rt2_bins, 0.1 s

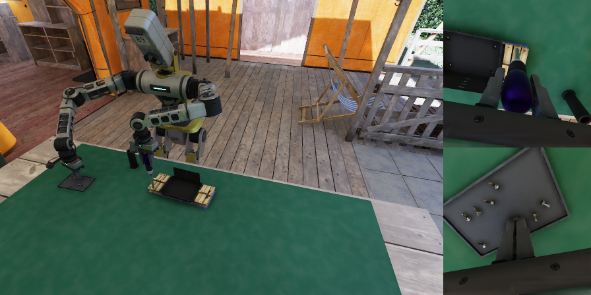R 493 -316 15, 0 0 -100, -20 -98 0, 2. L 452 102 194, 0 0 -100, -6 -100 0, 35. Base. Camera 1111 638 852, -78 -23 -59, -30 95 2

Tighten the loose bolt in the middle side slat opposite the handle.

0 128 128 128 128 128 128 255 128 127 127 128 128 128 255 128 128 128
